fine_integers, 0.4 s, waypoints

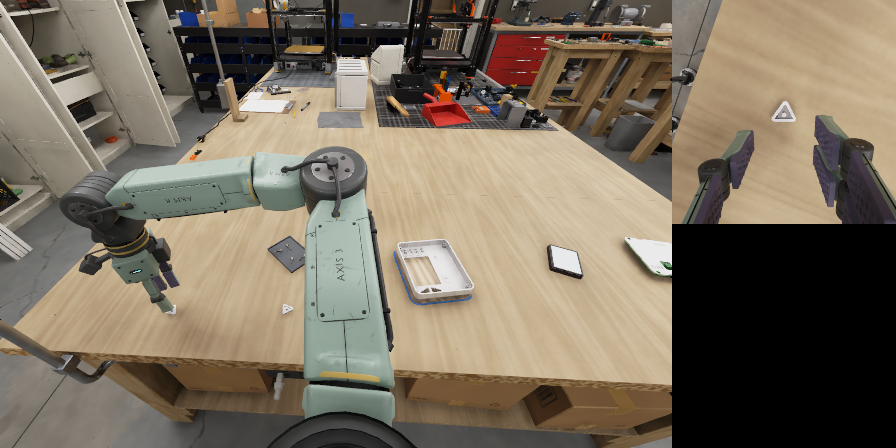R 558 382 66, 0 0 -100, 90 44 0, 49. Base. Camera 240 4 558, 75 3 -66, 5 -100 0
55818,38196,6604,-16654,-26578,12,4938,0,0,0

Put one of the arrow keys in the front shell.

55592,38376,2875,-18290,-25422,-64,940,-6,-9,0
